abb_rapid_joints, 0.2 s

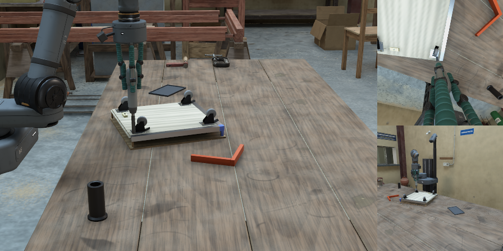R joints -2 -53 16 89 -28 91 -44, 421 280 197, 1 -2 -100, 95 -32 1, 33. Torso joints 632. Base. Camera 619 -1390 649, -1 94 -33, 100 1 -1
MoveAbsJ [-1.9,-52.7,15.8,88.8,-28.3,90.6,-43.7], vmax, fine, tool0;
g_MoveTo 33.5;
Set_torso [631.8];
Set_base [0.0,0.0,0.0];

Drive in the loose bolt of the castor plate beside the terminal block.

MoveAbsJ [-1.7,-52.8,16.1,89.1,-27.9,89.9,-43.5], vmax, fine, tool0;
g_MoveTo 19.2;
Set_base [0.0,-0.1,0.0];
